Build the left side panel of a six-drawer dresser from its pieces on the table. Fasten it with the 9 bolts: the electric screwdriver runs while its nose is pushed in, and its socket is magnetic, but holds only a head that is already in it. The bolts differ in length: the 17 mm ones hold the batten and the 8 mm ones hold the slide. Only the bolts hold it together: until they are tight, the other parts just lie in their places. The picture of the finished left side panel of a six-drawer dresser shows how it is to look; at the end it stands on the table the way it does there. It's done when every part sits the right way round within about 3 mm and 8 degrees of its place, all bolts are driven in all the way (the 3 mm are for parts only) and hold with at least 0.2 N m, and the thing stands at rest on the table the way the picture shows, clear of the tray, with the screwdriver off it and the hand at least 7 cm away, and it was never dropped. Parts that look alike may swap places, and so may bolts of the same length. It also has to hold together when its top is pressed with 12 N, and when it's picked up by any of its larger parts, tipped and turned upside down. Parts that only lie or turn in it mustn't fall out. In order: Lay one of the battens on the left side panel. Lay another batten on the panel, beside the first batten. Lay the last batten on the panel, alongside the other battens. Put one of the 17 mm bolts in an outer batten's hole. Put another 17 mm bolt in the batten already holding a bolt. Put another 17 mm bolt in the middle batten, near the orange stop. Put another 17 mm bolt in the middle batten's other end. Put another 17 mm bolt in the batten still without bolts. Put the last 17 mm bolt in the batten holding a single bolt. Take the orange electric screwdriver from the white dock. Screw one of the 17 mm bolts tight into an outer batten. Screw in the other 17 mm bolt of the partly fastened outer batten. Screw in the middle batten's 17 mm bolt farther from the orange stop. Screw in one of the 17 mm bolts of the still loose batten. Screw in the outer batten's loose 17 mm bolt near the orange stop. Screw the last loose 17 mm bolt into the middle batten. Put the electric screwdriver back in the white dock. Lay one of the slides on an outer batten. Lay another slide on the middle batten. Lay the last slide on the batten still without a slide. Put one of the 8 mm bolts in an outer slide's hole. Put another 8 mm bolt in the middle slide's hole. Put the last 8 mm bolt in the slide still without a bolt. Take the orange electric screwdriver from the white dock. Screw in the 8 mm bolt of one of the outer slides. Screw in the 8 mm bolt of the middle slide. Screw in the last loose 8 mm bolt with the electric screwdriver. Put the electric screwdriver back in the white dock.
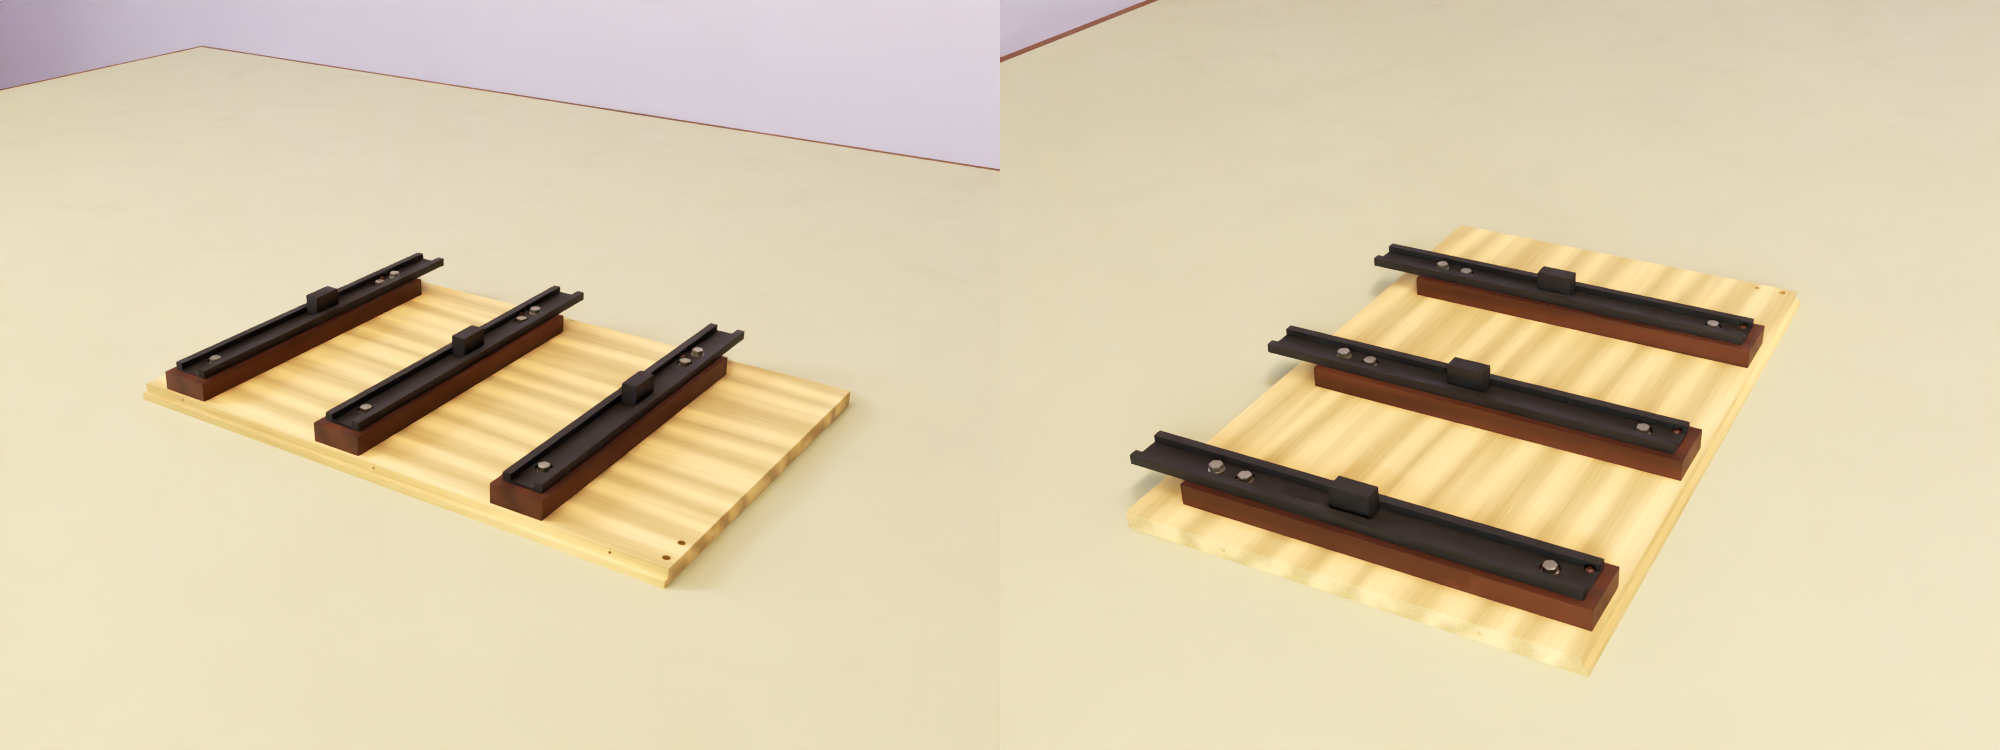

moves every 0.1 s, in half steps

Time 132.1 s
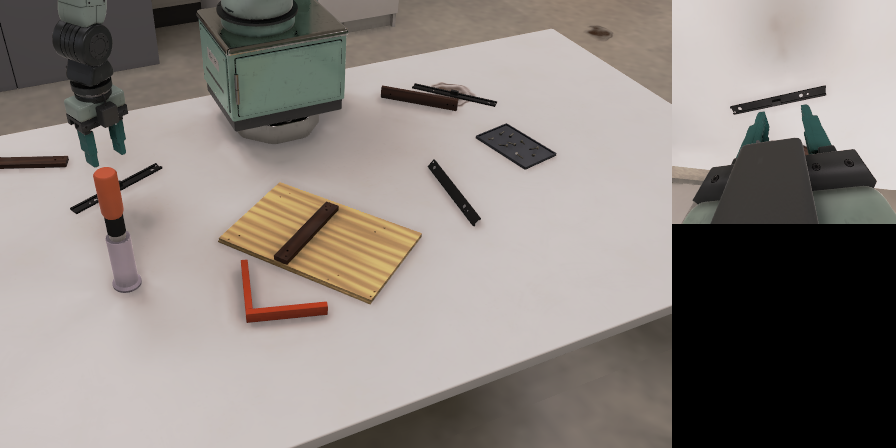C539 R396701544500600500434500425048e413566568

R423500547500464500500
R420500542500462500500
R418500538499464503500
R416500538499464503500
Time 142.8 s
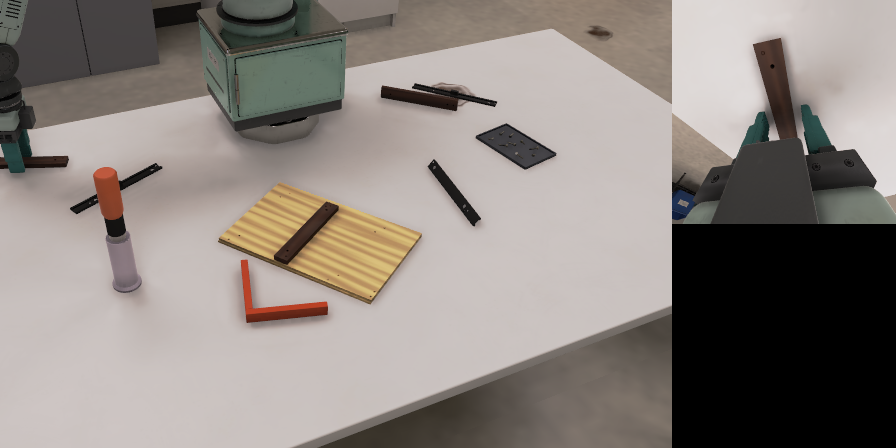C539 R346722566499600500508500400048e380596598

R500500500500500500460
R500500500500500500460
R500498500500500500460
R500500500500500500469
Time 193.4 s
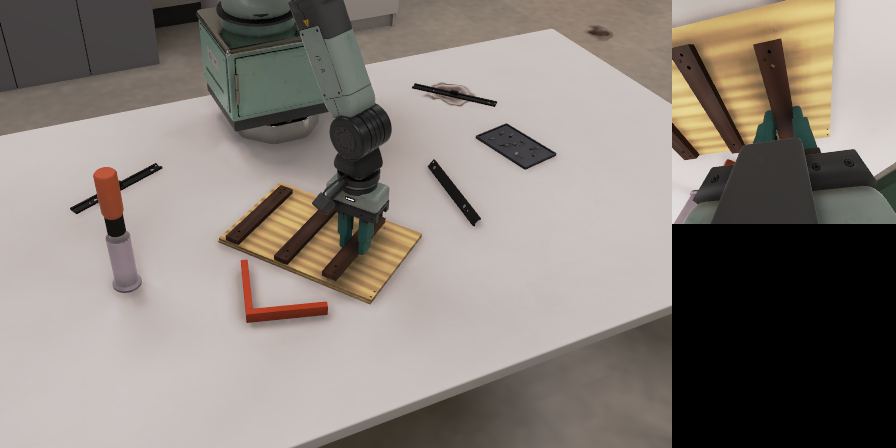C539 R515714497500600500587500451026e484587531

R506518515
R508518514
R506516510
R502514508
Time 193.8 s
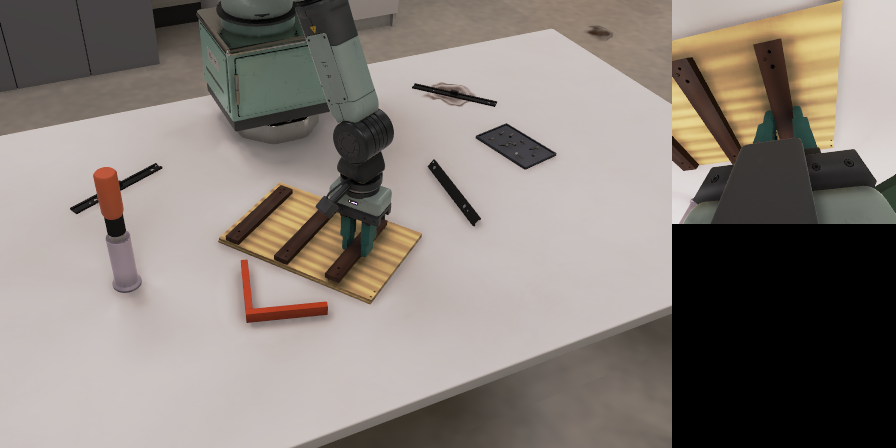C539 R516718500500600500587500451026e487589531

R502510503
R501508502
R500506500
R500506500
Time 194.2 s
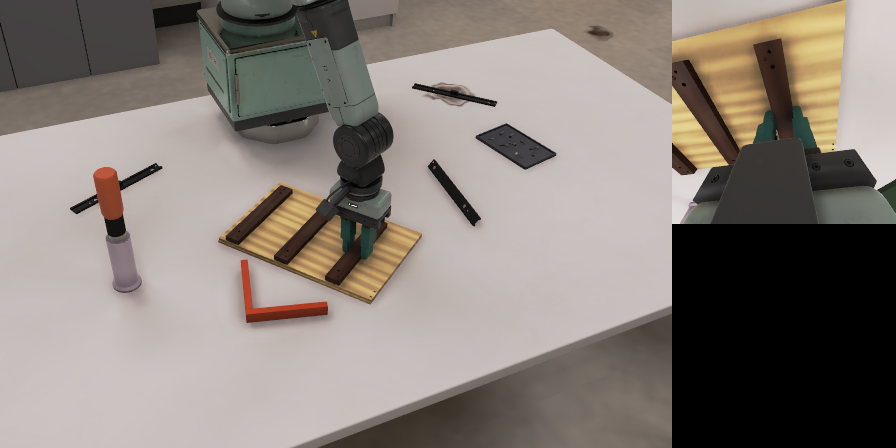C539 R516719500500600500587500451026e487590530

R500506500
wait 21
R500502500
R500500500
R500500500500500500514
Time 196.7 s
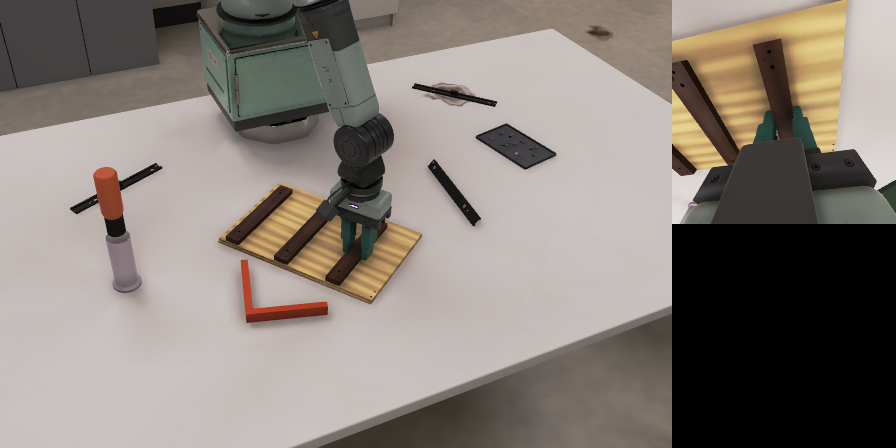C539 R516720500500600500587500451026e488591530

hold
hold
hold
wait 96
R500494500
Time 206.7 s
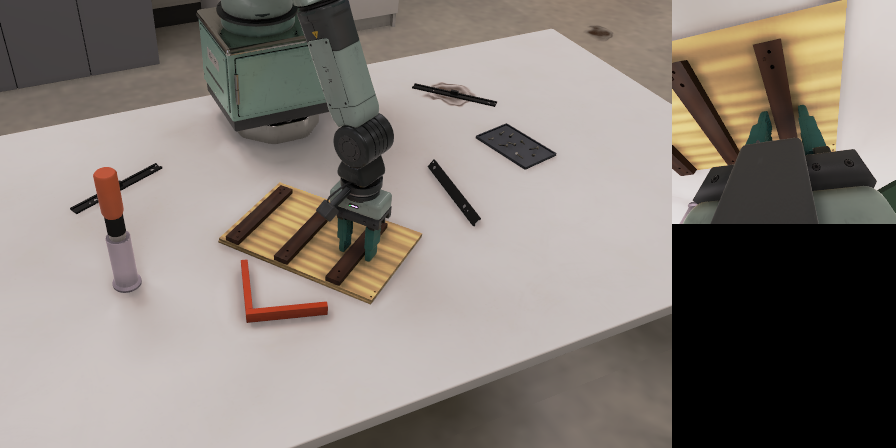C539 R516720500500600500587500451040e488591530

R498488501
R499478503500502500500
R503472505500504500500
R511464512497512502500
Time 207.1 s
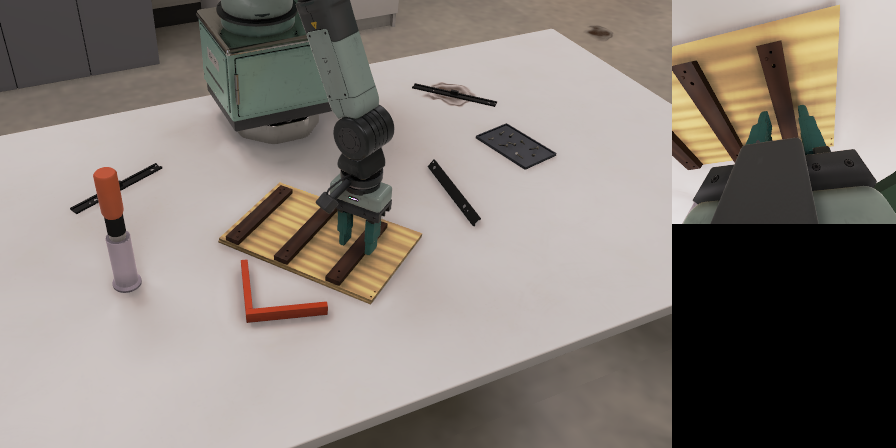C539 R516716501500600500586500450040e487587532

R518462520495520503494
R527464533492532507500
R534472545491542509500
R545480557490552510500e603470571
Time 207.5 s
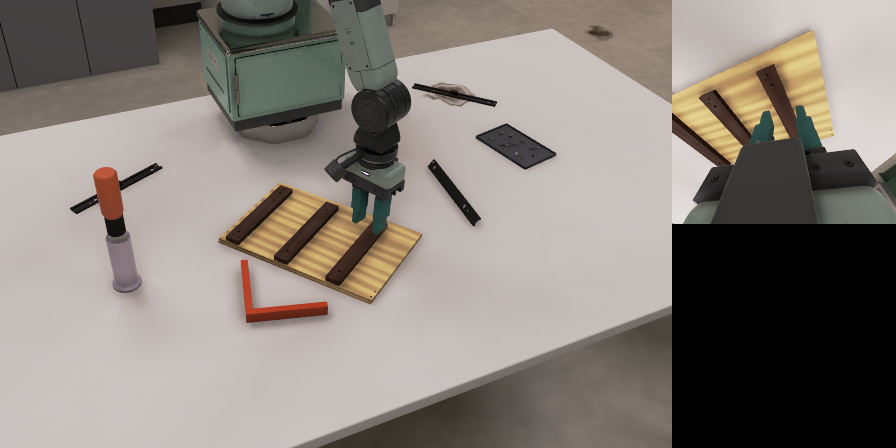C539 R521709506496600496576500435034e498579541

R548484565489558513500
R551486568491560517500
R552488569492560518500
R554492568494560517500
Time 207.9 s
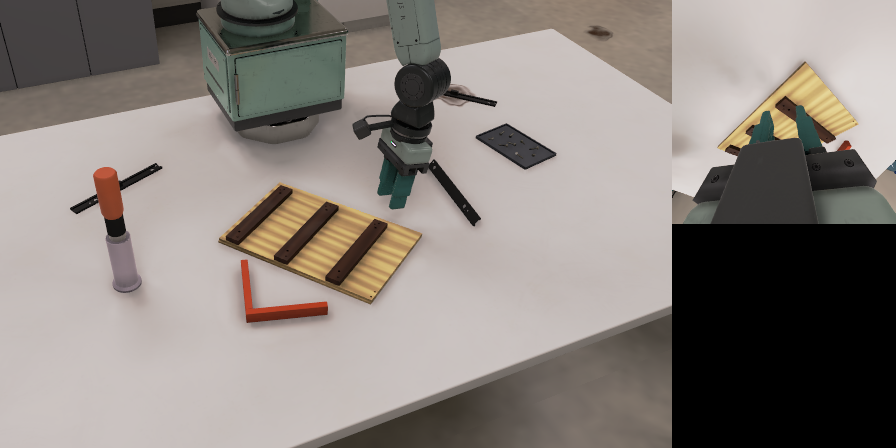C539 R532705522482598493538500407034e520576558

R554494568495560516500
R553496567498560517500
R554496568501560518500
R553496567503558519500
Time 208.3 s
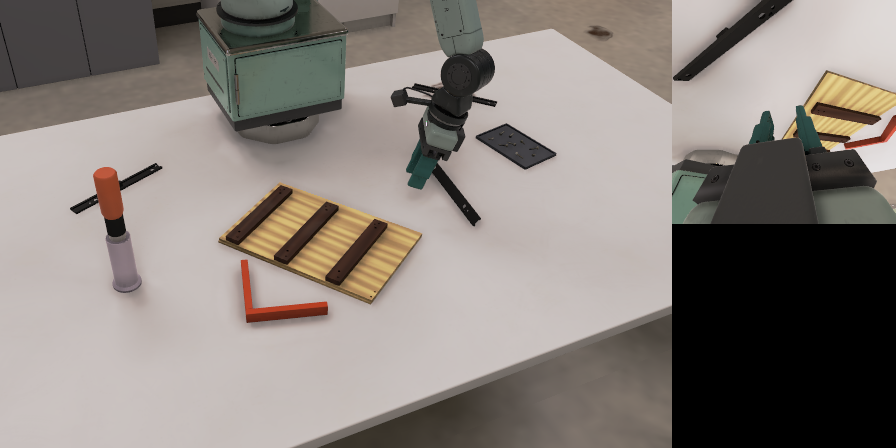C539 R544704536468595502494500400034e532581569

R556498567503560519500
R556502565505560518500
R559502566509560516500
R557500566510560515500
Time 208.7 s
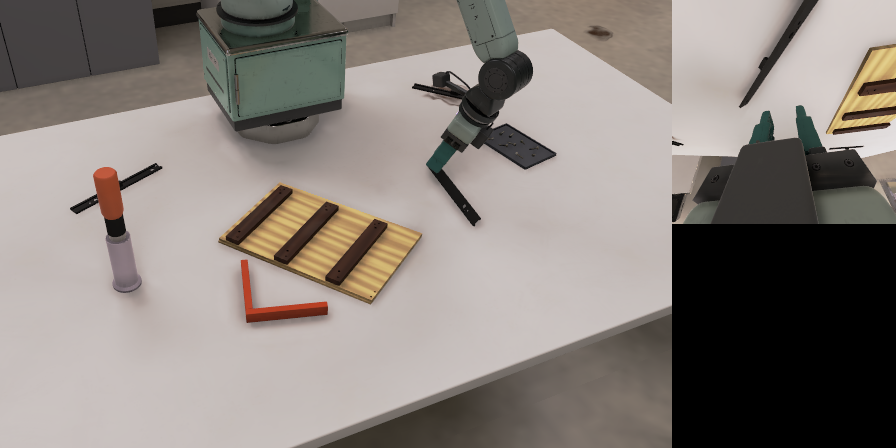C539 R556704551461589522451500413034e539589573

R554500564510560513500
R556500565511560512500
R561500565515560510500
R560502563517560509500
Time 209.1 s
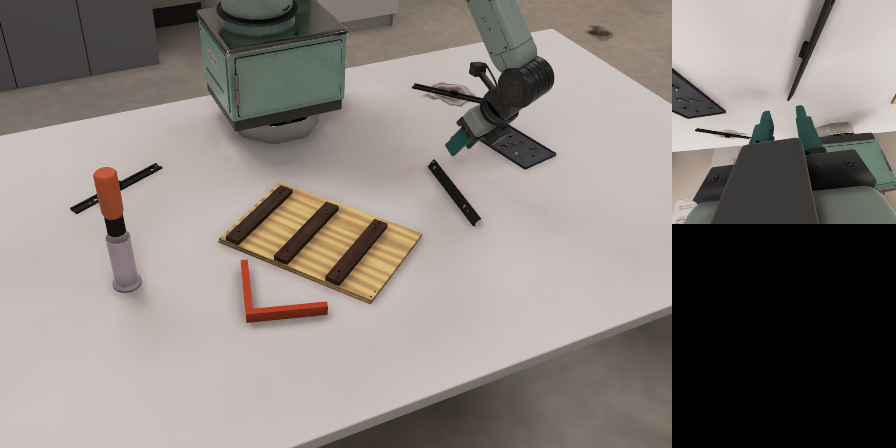C539 R568704565468583545418500442034e542596572

R556502563518560508500
R556502563516560505500
R557506562515560503500e500506496
R560508563519560501500
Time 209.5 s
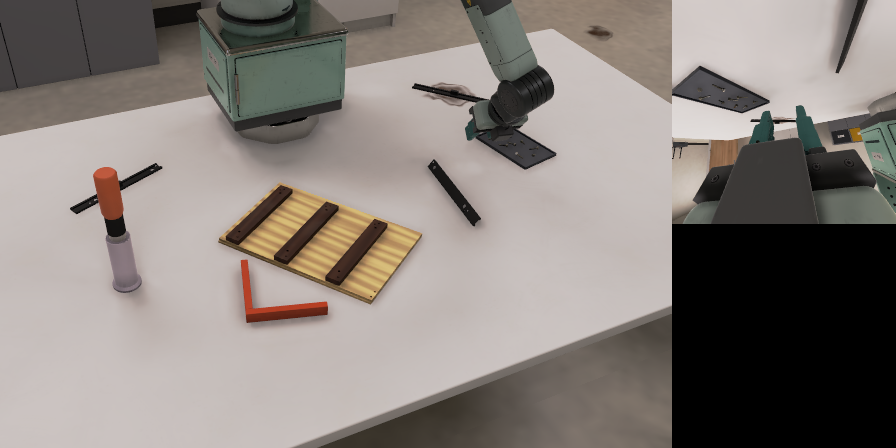C539 R580704578488575565401500483034e542599570

R559508561518560499500
R558510559517562497500
R556510556516560496500
R552514553515556494500
